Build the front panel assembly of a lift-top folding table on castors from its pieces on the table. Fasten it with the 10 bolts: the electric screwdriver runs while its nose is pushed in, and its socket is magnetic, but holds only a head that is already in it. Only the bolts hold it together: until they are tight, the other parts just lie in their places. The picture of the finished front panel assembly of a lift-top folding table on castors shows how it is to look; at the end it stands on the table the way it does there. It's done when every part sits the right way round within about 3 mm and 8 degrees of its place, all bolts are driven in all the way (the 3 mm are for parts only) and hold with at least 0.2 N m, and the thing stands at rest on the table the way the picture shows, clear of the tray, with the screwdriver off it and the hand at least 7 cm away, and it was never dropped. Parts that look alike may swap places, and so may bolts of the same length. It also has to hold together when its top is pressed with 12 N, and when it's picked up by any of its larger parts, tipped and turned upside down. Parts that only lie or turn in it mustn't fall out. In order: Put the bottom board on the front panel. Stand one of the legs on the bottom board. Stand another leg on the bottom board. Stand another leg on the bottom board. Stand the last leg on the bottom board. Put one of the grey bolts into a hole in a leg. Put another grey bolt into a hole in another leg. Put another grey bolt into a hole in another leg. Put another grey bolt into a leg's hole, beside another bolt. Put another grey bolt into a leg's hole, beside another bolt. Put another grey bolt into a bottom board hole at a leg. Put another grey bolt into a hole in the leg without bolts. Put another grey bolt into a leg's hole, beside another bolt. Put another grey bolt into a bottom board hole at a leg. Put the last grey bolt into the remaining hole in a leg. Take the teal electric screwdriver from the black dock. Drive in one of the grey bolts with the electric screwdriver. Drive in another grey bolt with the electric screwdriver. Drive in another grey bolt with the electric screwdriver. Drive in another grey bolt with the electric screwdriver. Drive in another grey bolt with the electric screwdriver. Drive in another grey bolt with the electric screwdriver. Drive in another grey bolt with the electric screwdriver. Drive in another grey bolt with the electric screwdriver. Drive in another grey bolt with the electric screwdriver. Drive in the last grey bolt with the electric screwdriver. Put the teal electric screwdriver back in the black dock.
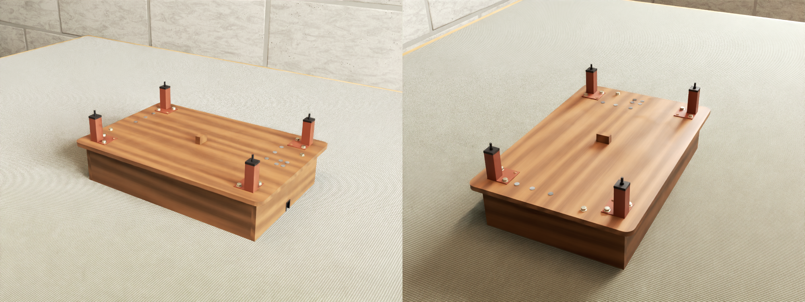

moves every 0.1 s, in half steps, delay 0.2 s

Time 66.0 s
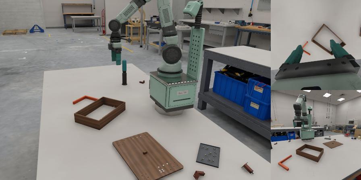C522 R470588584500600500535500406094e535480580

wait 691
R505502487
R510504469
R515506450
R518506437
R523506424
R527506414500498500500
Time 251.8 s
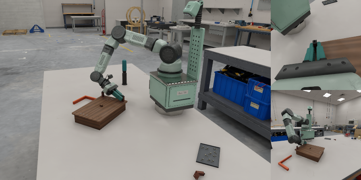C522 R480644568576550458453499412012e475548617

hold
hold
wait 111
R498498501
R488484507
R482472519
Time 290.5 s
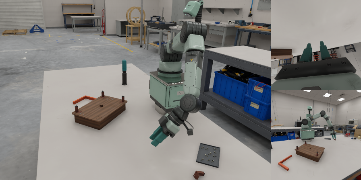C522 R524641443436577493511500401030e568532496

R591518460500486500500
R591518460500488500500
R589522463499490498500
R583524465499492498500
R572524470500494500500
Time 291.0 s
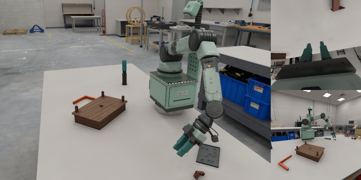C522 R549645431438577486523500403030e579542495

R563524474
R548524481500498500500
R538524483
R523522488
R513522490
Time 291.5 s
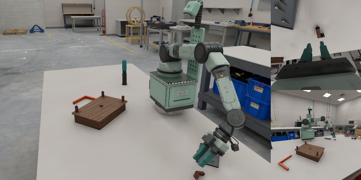C522 R566652424439578484526500404030e585555493

R503522492
R498522495
R495514498
hold
hold
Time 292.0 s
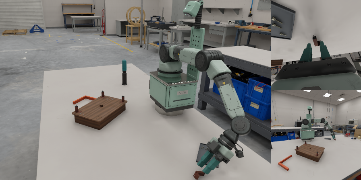C522 R569658422439578484527500404030e586562493

hold
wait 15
R500500500500498500493
R499504498
R497508499500498500500
R496510500500498500500
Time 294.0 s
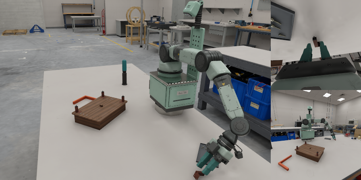C522 R568658422439578483527500404029e586561493

R497510497
R497510497
R496510500
R497510499
hold
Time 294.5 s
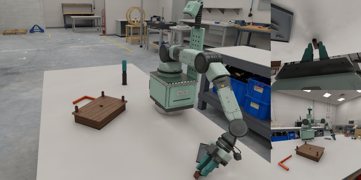C522 R567661421439578482528500404023e585563492

R500500500500500500477
hold
hold
hold
hold
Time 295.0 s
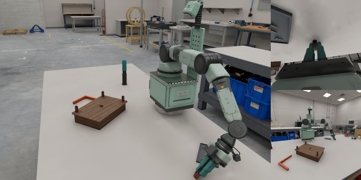C522 R567661421439578482528500404012e585564492

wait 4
Re518498507
Re518498507
Re516498506
Re515498504
Re515498504
Re515498504
Re515498504
Re515498504
Re515498504
Re515498504
Re515498504
Re515498504
Re515498504
Re515498504
Re515498504
Re515498504
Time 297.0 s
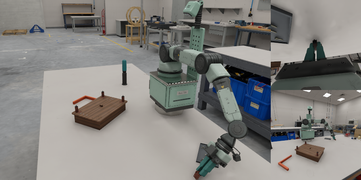C522 R567661421439578482528500404012e586564492

Re515498504
Re515498504
Re515498504
Re515498504
Re515498504
Re515498504
Re515498504
Re515498504
Re515498504
Re515498504
Re515498504
Re515498504
Re515498504
Re515498504
Re515498504
Re515498504
Re515498504
Re515498504
Re515498504
Re515498504
Re515498504
Re515498504
Re515498504
Re515498504
Re515498504
Re515498504
R497494503e514490507
R491480509
R480466515500498500500
R463460530505498502500
R450460544514496507500
R437460554523492512500
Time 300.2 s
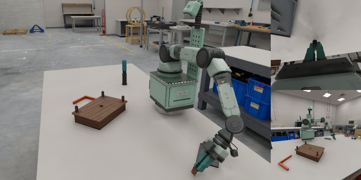C522 R562655425439577483529502404012e587554494

R432464559531488515500
R434470558538486516500
R438476553542484516500
R440482548545484513500
R445484544544484511500
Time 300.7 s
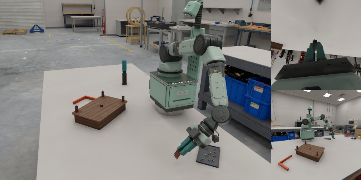C522 R545646440431572497538533414012e581542495

R446484541546484510500
R447486543547484508500
R449488542546484506500
R447486543545484504500
R446486541545484502500
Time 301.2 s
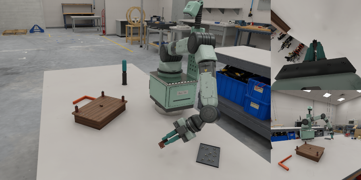C522 R530642452424564515546568444012e573541494

R444488542546484499500
R444490542546484499500
R443490540545484498500
R444490542547484497500
R445492539546484495500
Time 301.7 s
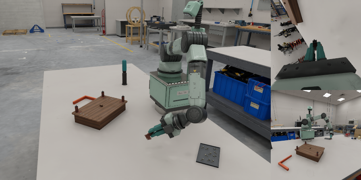C522 R515639464421554529552584485012e564540493

R443494540545484493500
R443494540544484491500e456500500
R445494539544484491500
R442494541546484491500
R442496541543484490500
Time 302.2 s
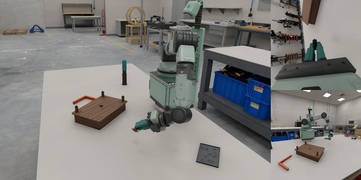C522 R499637475419546538557577529012e553539493

R440498542543484488500
R440498542545484487500
R441498539545486487500
R438500543545484487500
R436500544542484486500
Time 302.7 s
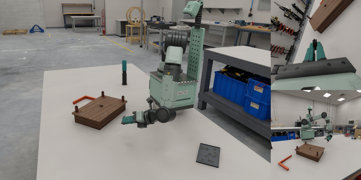C522 R483636486418538543558549565012e543540493

R435500546542484486500
R431498548539486485500
R431498552534486487500
R433498551526490491500
R440500546519492494500
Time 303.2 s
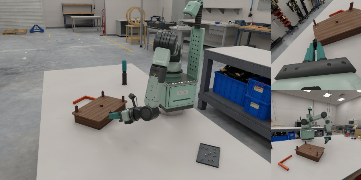C522 R465636499417532545551513585012e532541495

R446500541513496494500
R458504534507498497500
R469510525504498498500
R482518514
R492522506
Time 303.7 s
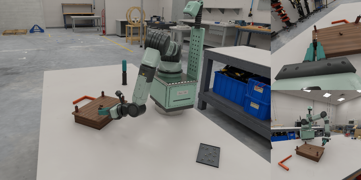C522 R452637510416531545547500588012e524542497

R496522502
R498516501
hold
R500502500
hold
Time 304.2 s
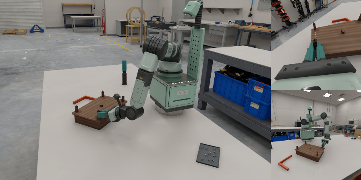C522 R450642511416531545547500588012e523547496

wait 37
R500502500501500502500
R502504499503500503500
R502506499503500503500
R502508499
R502510499
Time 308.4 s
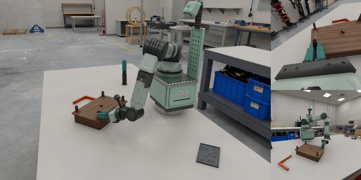C522 R451643511416529545547500588012e524549496

R500512500
R500510500500500500515
R500506500500500500507
R500500500
hold
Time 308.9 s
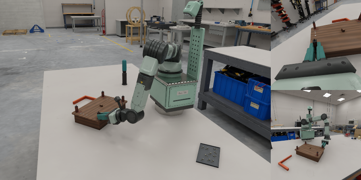C522 R451644510415528546547500588012e524551495

hold
hold
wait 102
R507494497
R519482489
R537476484500502500500
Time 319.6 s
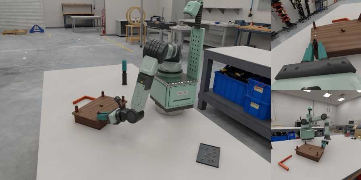C522 R451644510416529545547500588019e524550495

R555476482500504500500
R573484483501510497500
R588492487501518497500
R597498488501526497500
R605504486500536496500
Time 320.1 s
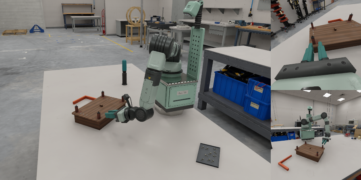C522 R468639506420530551554499584019e532544494

R603504485500542496500
R598504483499546494500
R595502482498550495500
R594502480498550495500
R592502477498550495509
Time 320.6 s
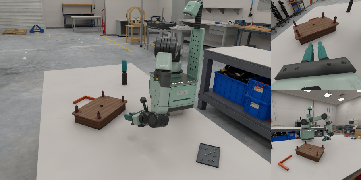C522 R495639502446533577581497558019e535547493

R589502474498550496500
R589502474497552497500
R585504474497550497500
R577504472497550499500
R574504470496550500500
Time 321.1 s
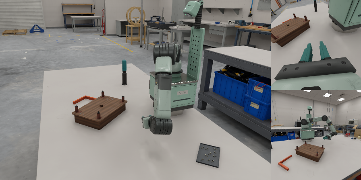C522 R520640494487537592599494516028e533555491

R573504468496552500500
R573504468496552502500
R571506467496550502500
R568506466496550502500
R567506464497552503500
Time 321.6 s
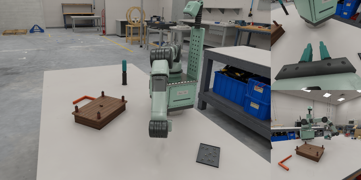C522 R540641486529540587595494470028e530559492

R564506463499552503500
R564508461499552503500
R562510462498550505500
R564510461498550505500
R561512460500552504500
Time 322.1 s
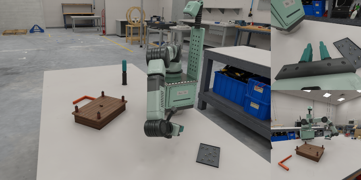C522 R558642476563543564572496431028e526557493

R558512459500552504500
R561514455500550504500
R564520452500548504500
R568524450502544504500
R565526449501538502500
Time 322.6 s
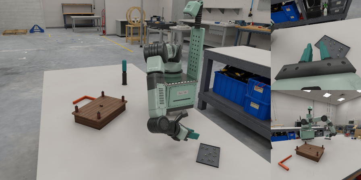C522 R576646464584546530535498406028e524553495

R557526455501526502500
R547526462501518502500
R536526469
R524524476498506501500
R518522486
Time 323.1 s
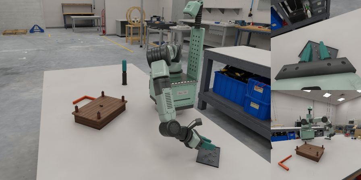C522 R590652453588546512513500401028e529559492

R511524491500502500500
R506522493
R502516499
R500506500
hold
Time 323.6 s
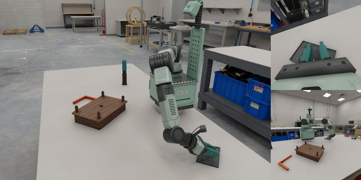C522 R593658450588546510512500401028e531565491

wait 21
R500500500500502500483
R501502502500508500500
R500504504500516500500
R498508505500516500500
R499508503
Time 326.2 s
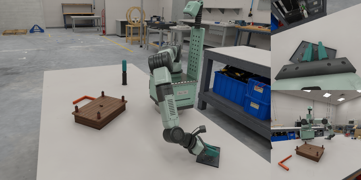C522 R593659451588547505506500400011e528564492

R500510500500502500500
R499510498
R500508500
R501506502
R500504500
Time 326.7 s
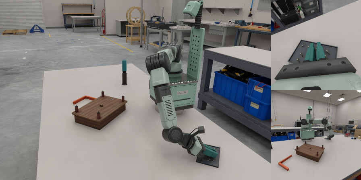C522 R593661451589547502502500400011e527565492

R500506500
R500508500501500502489
R500500500500500500500
hold
hold
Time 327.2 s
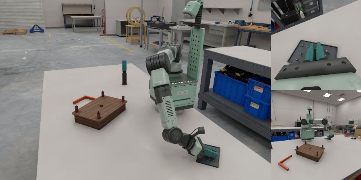C522 R593661451589546502502500400011e527566492

hold
hold
hold
hold
hold
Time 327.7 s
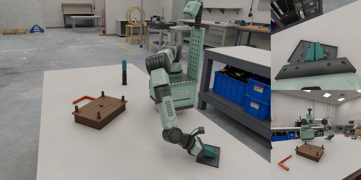C522 R593661451589546502502499400006e527566492

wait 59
R494490501
R485472500
R468462501
R451460502
R431460502501500502500
R418462503502500504500
R408462505501502508500
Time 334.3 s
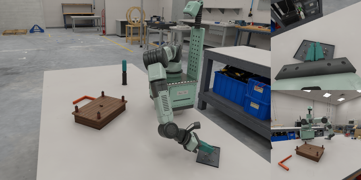C522 R585653451589546501502499400006e521557495

R406464509502500510500
R406468509503498512500
R399470510505500515500
R401474513506500519500
R397478515508500523500
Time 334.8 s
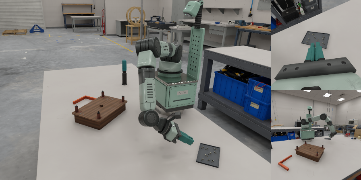C522 R559643453584554502501502400006e514545501

R398482517507500525500
R399484518507502525500
R399486523507502525500
R396488526506502528500
R398490527506504528500
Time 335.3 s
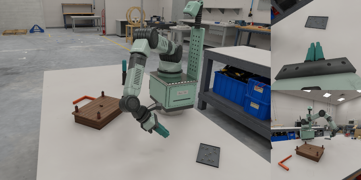C522 R531638458570571505499508400006e512535507

R396490531507506530500
R397494534507506530500e505476511
R395494540505506531500
R399498544505506531500
R398498547506508533500
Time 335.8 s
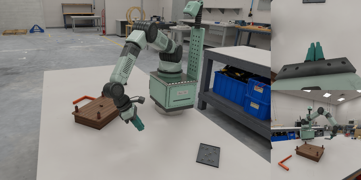C522 R503635466549587506491512401006e511528510

R405500548506508533500
R409500551503508531500
R407500556503508531500
R408500560503510531500
R411502561503510531500
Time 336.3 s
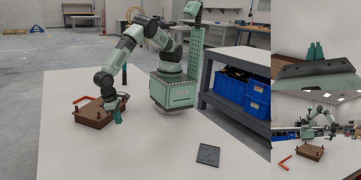C522 R476635480522597507480512403006e511523515

R413504565504510533500
R414502567504508533500
R416502568501508532500
R419502569501508528500
R422500567502506523500
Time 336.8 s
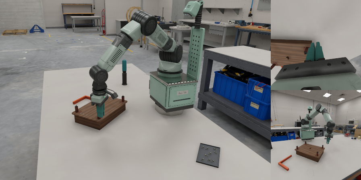C522 R451635498492599509468507405006e509520517

R425500568502506519500
R429502566501504517500
R439506560501502513500
R448510551501502506500
R460516537500502504500
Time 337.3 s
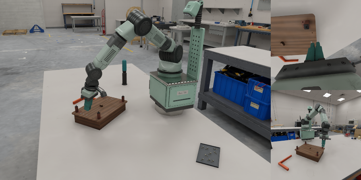C522 R431636517474596511463501407006e502522522

R468522527
R479526518
R485526511
R490524507
R493522505
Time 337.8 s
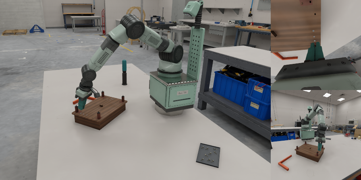C522 R422641525472595512462500408006e495527525

R496514502
hold
hold
hold
hold
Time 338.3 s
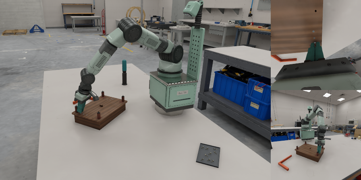C522 R421645526472595512462500408006e493530526

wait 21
R498500501
R497502503
R497504503
R498506501
R498506501
R500506500
R500506500
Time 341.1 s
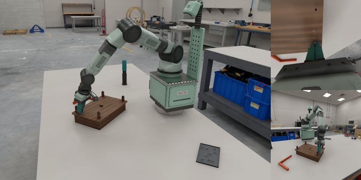C522 R420646526472595512462500408006e492531526

R500506500
R500500500
hold
hold
hold
hold
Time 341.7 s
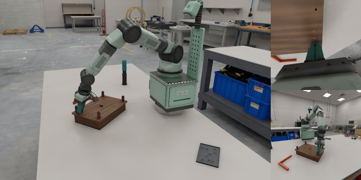C522 R420646526472595512462500408006e492531526

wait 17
R500498500
R500496500
R500496500
hold
hold
hold
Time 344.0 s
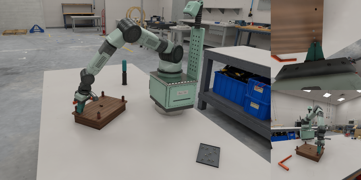C522 R420646526472595512462500408006e492531526

R501502502
R501506502
R500506500
R499506498
R500506500
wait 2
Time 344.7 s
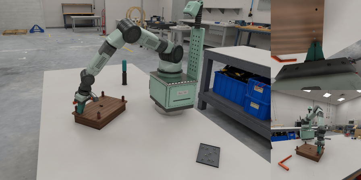C522 R420647527472595512462500408006e492531526

hold
hold
hold
R500500500500500500514
R500500500500500500504
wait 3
